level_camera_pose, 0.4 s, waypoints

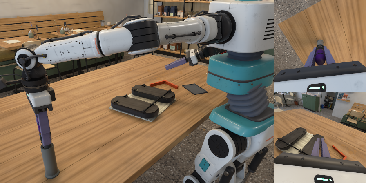R 173 386 1225, -87 45 18, 20 0 98, 7. L -288 419 595, -1 100 -1, -55 0 84, 32. Base. Camera 565, 0 40 92, 100 0 0
R543596556413545518520500598007 L428605399499600499445500584032 B500500500

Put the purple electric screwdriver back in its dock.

R543596556413545518521500598009 L429604398499600500446499584000
